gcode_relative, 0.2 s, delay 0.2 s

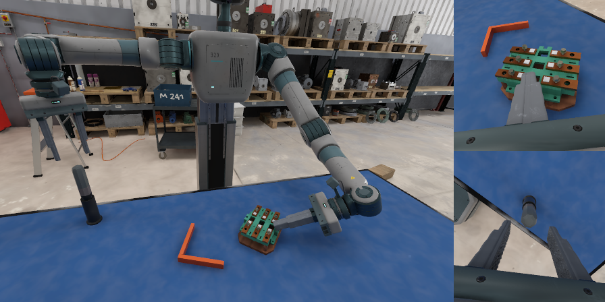R 435 -547 267, -1 0 -100, 50 -87 0, 60. L 651 43 62, -30 -82 -49, -94 35 -1, 0. Base. Camera 1069 -253 551, -86 24 -44, 25 97 4

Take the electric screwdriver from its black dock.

T1 G91 G1 X0.4 Y1.4 Z-18.0 A0.0 B-0.3 C0.2 S51.3
